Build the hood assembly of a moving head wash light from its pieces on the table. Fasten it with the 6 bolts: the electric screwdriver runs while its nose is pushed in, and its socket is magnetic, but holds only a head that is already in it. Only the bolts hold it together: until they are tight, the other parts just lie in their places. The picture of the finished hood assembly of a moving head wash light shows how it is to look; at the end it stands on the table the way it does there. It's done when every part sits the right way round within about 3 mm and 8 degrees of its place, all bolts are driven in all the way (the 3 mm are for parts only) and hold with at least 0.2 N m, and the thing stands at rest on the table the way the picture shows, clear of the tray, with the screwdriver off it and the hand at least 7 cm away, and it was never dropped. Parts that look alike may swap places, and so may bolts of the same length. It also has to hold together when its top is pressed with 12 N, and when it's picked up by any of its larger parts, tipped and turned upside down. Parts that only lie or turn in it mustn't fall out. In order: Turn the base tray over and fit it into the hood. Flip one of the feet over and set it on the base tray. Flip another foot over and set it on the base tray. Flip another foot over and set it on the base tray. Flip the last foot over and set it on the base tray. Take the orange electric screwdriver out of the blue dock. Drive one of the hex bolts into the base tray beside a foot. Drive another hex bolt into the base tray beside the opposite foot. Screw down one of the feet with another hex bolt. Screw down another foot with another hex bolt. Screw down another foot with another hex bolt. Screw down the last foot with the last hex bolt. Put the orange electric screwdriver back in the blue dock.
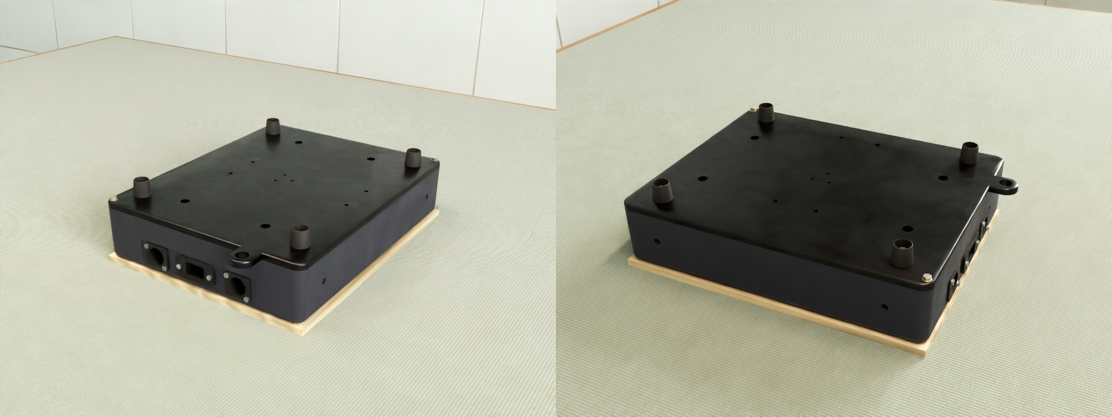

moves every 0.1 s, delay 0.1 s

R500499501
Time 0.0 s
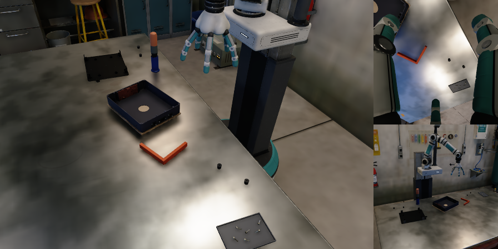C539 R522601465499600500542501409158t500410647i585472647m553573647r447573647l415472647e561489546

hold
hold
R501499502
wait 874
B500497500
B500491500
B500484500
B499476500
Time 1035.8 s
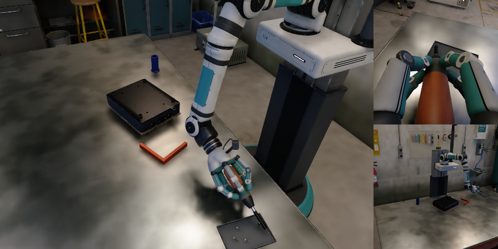C539 R545670381552541425431571490030t500478646i521494646m513519646r486520645l478494646e538548450

Rt498516491l528515479
Rt498516492
Rt498516492l529515479
R501498501500500500500t498516491
Rt498516491
Rt498516491m478475478
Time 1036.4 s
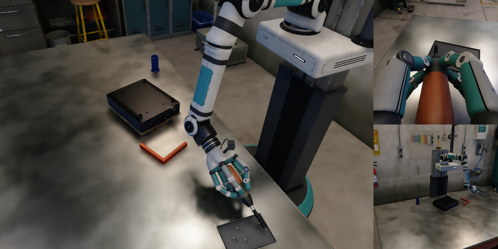C539 R544670381552540425433574493030t500478646i521494646m513519646r486520645l478494646e538548450

Rt498516492
Rt498516491
Rt498516491i479510487
Rt498516491l529514479
Rt498516491
Rt498516492
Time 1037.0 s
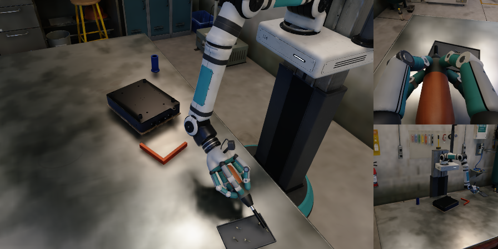C539 R544670381552540425433574493030t500478646i521494646m513520646r486520645l478494646e538548450

Rt498516492
Rt498516491
Rt498516491l528515479
Rt498516491
Rt498516491
Rt498516491
Rt498516491
Rt498516491
Rt498516491r519472478
Rt498516491i479509487l529514479
Rt498516491
Rt498516492
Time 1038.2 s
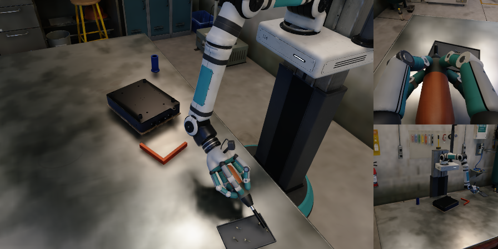C539 R544670381552540425433574493030t500478646i521494646m513520646r486520645l478494646e538548450

Rt498516492
Rt498516492
Rt498516491r519473478l528515479
Rt498516491m479475479
Rt498516491
Rt498516491
Rt498516491l529515479
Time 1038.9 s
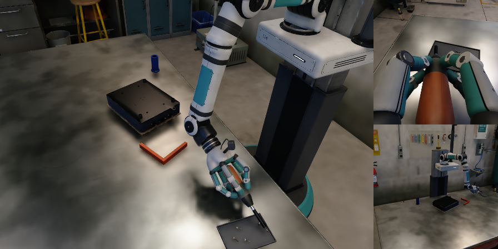C539 R544670381552540425433574493030t500478646i521494646m513520646r486520645l478494646e538548450

Rt498516491
Rt498516491
Rt498516491
Rt498516491
Rt498516491
Rt498516491
Rt497516491
Rt497516491
Rt497516491
Rt497516491
Rt497516491
Rt497516491
Rt497516491
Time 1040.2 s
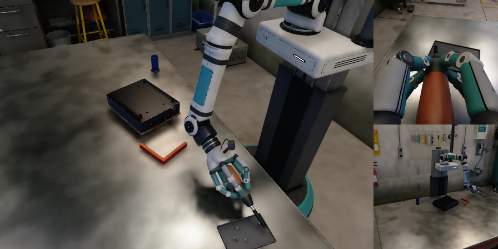C539 R544670381552540425433574493030t500478646i521494646m513520646r486520645l478494646e538548450

Rt497516491
Rt497516491
Rt497516491
Rt497516491
Rt497516491
Rt497516491
R496496505500499502500t497516491
R489492511500497507500t497516491
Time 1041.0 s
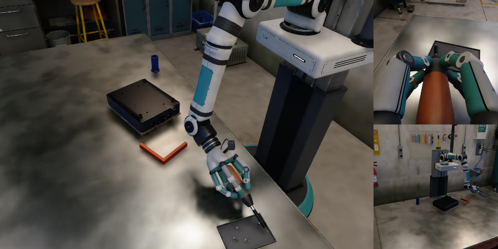C539 R544670382552541425432573493030t500478646i521494646m513520646r486520645l478494646e538548451

R484488516500496510500t497516491
R483488518500496511500t497516491
R481486522500494513500t497516491
R474482528500491517500t497516491
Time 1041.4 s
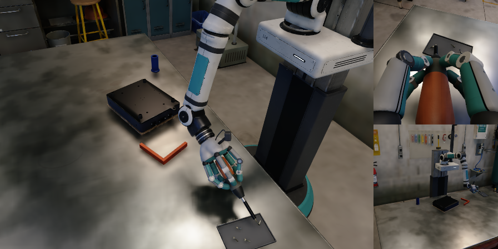C539 R536666389550549428422561488030t500478646i521494646m513520646r486520645l478494646e536540456

R470479533501489520500t497516491
R469479534501488521500t497516491r519473479
R469479534501487521500t497516491
R468480534502487520500t497516491
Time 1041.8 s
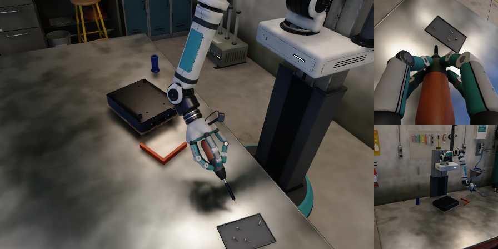C539 R524659401545562436411540476030t500478646i521494646m513520646r486520645l477494646e536530463

R467480534503486520500t497517491l528515479
R468479534503484520500t497517491
R468478534503483519500t497517491
R467479534504483519500t497517490
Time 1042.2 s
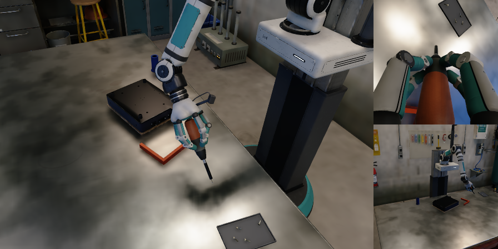C539 R508650417537577448412512455030t500478646i521494646m513519646r486520645l477494646e538517474

R466480534504482519500t497517490i478509486
R466481533505481518500t497517490
R466482532505480517500t497517491
R466482532506479516500t497517491
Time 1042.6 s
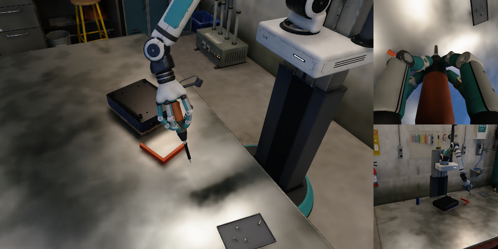C539 R495644430528587461424495435030t500478646i521494646m513519646r486520645l477494646e540512478

R466483532507479515500t497517491
R465483531507479515500t497517490l529514479
R465485531508478514500t497517490r519473478
R466486531508477513500t497517490
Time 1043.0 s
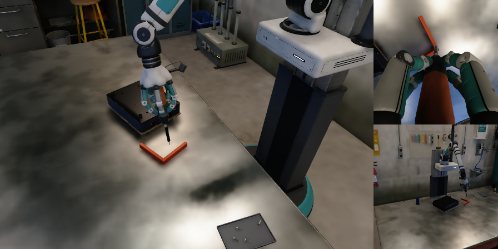C539 R480638443518595476449488415030t500478646i521494646m513519646r486520645l477494646e541509482

R466487532509477512500t497517490
R467487532510478511500t497517490
R469490530510479510500t497517490
R472495526509480508500t497517490
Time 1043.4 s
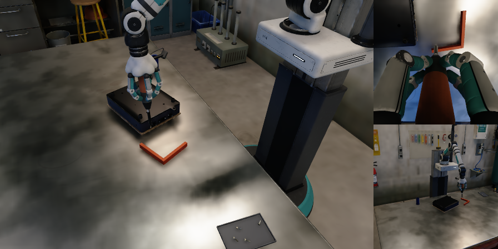C539 R466633457507600493482494402030t500478646i521494646m513519646r486520645l477494646e540509484

R479501520507485506500t497517490
R490507511504492503500t497517490
R498507503t497517490
R501503500t497517491m479476480
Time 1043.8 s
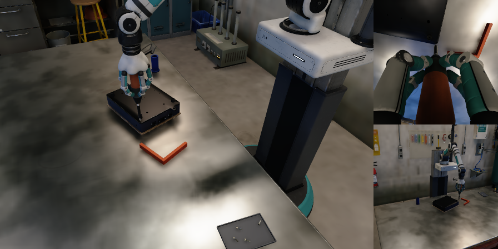C539 R458635464501600502500502400030t500478646i521494646m513519646r486520645l477494646e537512485

R500498500500500501500t497517491
R501498501t497517491
R501498501t497517491
Rt497517491
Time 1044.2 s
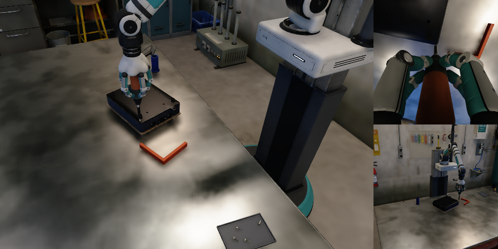C539 R458636464500600502500502400030t500478646i521494646m513519646r486520645l478494646e537513485

Rt497517491
Rt497517491
Rt497517491
Rt497517491i478508486
Rt497517491
Rt497517490r519472478
Rt497517490
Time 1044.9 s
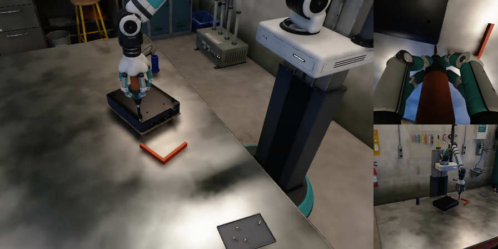C539 R458636464500600502500502400030t500478646i521494646m513519646r486520645l478494646e537513485

Rt497517490i478509486
Rt497517491r518473479
Rt497517491
Rt497517491
Rt497517490
Rt497517490
Rt497517490
Rt497517491l529513479
Rt497517491
Rt497517490
Rt497518490
Rt497518490r519472478
Rt497518490
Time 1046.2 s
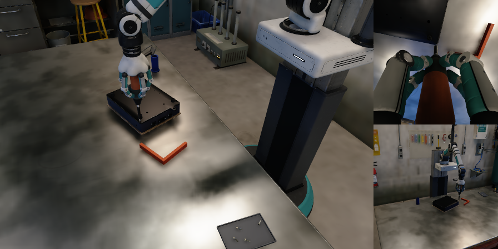C539 R458636464500600502500502400030t500478646i521494646m513519646r486520645l478494646e537513485

Rt497518490r518473479
Rt497518490i477509485
Rt497518490
Rt497518490
Rt497518490
Rt497518490
Rt497518490
Rt497518490
Rt497518490
Rt497518490
Rt497518490i477508485
Rt497518490
Rt497518490
Rt497518490m479477480
Rt497518490
Rt497518490
Rt497518490
Rt497518490
Rt497518490
Rt497518490
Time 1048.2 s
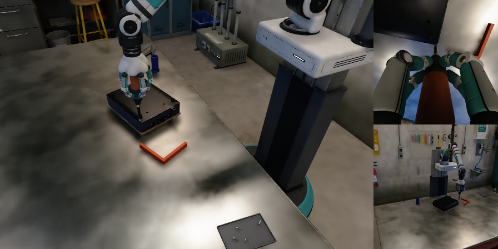C539 R458636464500600502500502400030t500478646i521494646m513519646r486520645l478494646e537513485

Rt497518490
Rt497518490
Rt497518490
Rt497518490
Rt497518490
Rt497518490
Rt497518490
Rt497518490m479477481
Rt497518490
Rt497518490
Rt497518490
Rt497518490
Rt497518490
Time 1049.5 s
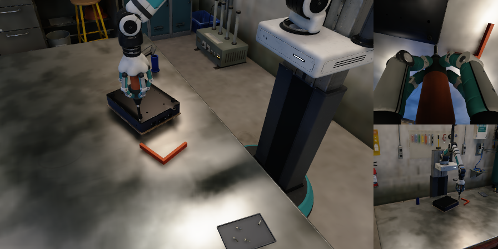C539 R458636464500600502500502400030t500478646i521494646m513519646r486520645l478494646e537513485

Rt497518490
Rt497518490
Rt497518490
R502498501t497518490
R504498502t497518490
R505498502t497518490r518473480
R503499502501500500500t497518490
R501501501t497518490
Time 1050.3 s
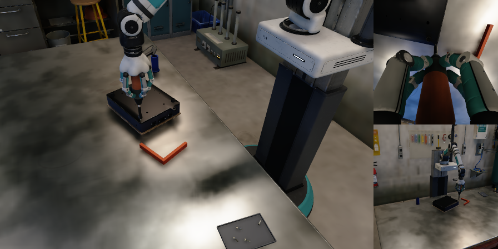C539 R459636464500600502500502400030t500478646i521494646m513519646r486520645l478494646e538512485

R501502501500500500500t497518490r519473479
R501501501t497518490
R501500501t497518490r518473479
R501500501t497518490
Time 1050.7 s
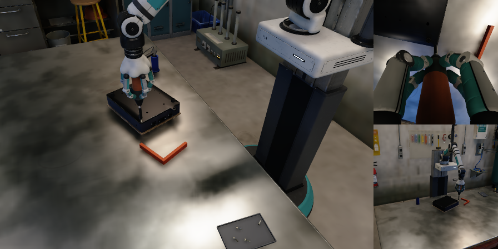C539 R459637464500600503500503400030t500478646i521494646m513519646r486520645l478494646e537513485

Rt497518490
Rt497518490
Rt497518490
Rt497518490
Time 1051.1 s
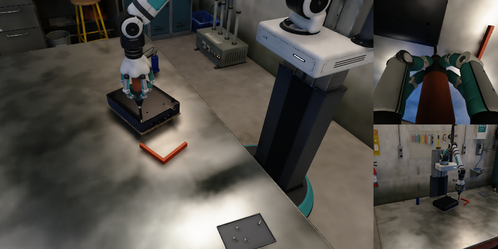C539 R459638464500600503500503400030t500478646i521494646m513519646r486520645l478494646e537513485

Rt497518490
Rt497518490i476508485
Rt497518490r518473480l529512479
Rt497518490
Rt497518490
Rt497518490l529513479
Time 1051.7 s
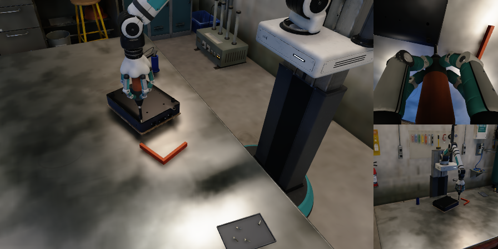C539 R459638464500600503500503400030t500478646i521494646m513520646r486520645l478493646e537513485

Rt497518490
Rt497518490
Rt497518490
Rt497518490i476508484
Rt497518490m480477481
Rt497518490
Rt497518490
Rt497518490
Rt497518490
Rt497518490
Rt497518490
Rt497518490
Rt497518490
Rt497518490
Rt497518490
Rt497518490
Rt497518490
Rt497518490
R501499501500501500500t497518490r518474480
R500498500500513500500t497518490
R499498499500528500500t497518490
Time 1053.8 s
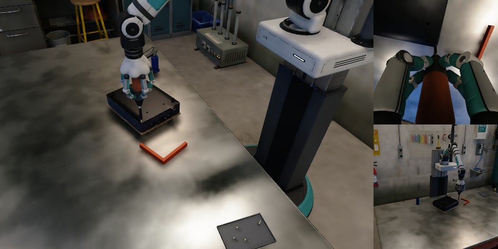C539 R459638464500600503497503400030t500478646i521494646m513520646r486520645l478493646e537513485

R499498499500541500500t497518489r519473479
R500498500500549500500t497518490
R500498500500552500500t497518490r518474480
R500498500500548500500t497518490
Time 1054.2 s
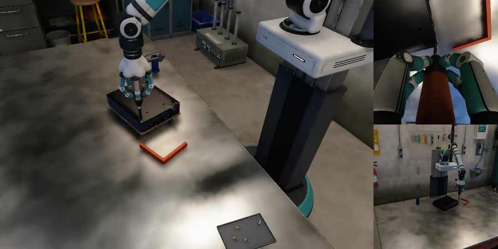C539 R459638464502600502447503415030t500478646i521494646m513520646r486520645l478493646e536514485

R501498500500516500500t497518490
R501498501499478501500t497518490r518473480
R501498501499457501500t497518490
R501497501500452500500t497518490
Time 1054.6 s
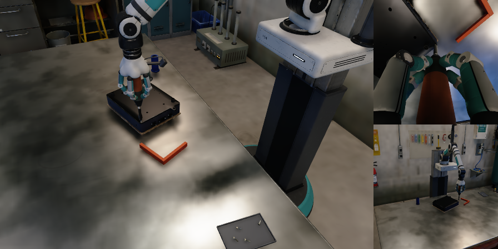C539 R459638464501600501435502424030t500478646i521494646m513520646r486520645l478493646e537514485

R501497501500452500500t497518490r519473479
R501498502500455500500t497518490
R502498502500471500500t497518490
R501498501500489500500t497518490
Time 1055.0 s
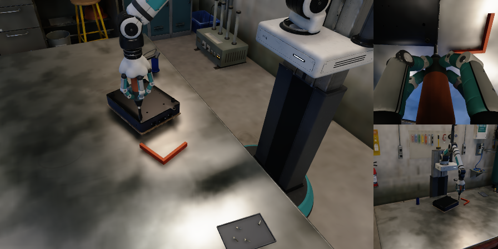C539 R459638464501600503495503400030t500478646i521494646m513520646r486520645l478493646e537513485

Rt497518490r518473480
Rt497518490
Rt497518490
R501498501t497518490
R501500501t497518490
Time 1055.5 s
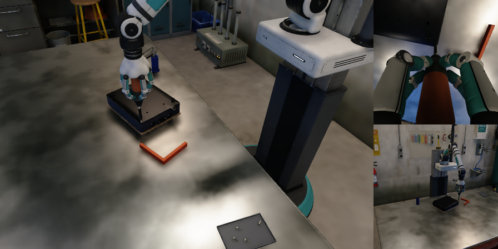C539 R459638464501600503499503400030t500478646i521494646m513520646r486520645l478493646e537513485

R501502501t497518490
R501502501t497518490
R501502501t497518490l529514479
R501502501t497518490
